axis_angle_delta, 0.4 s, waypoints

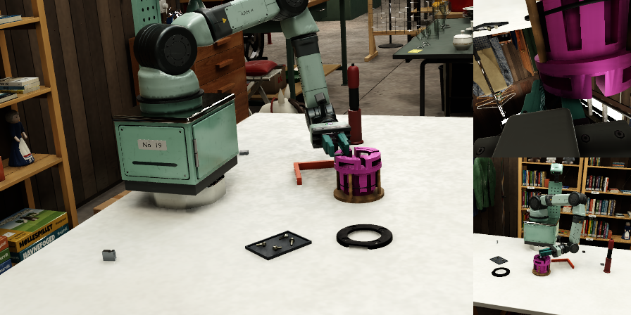R 379 78 117, 47 -88 -10, 88 48 0, 25. Camera 847 -1475 603, -41 86 -29, 91 40 -8

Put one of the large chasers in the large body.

position: 0.3 0.1 -0.1; rotation: 0.94 0.30 0.15 0.1; gripper: 0.0
